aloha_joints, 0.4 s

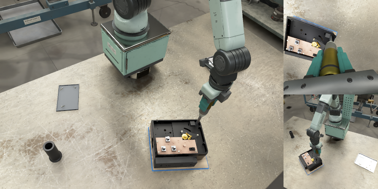R joints -14 35 -17 105 18 43 -14, 472 -10 220, -1 5 -100, 0 100 5, 34. Camera 662 -489 829, -46 40 -80, 57 82 8
[-0.239, 0.607, -0.294, 1.839, 0.321, 0.753, -0.239, 0.36]

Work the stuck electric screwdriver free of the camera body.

[-0.300, 0.620, -0.329, 1.804, 0.273, 0.791, -0.165, 0.25]
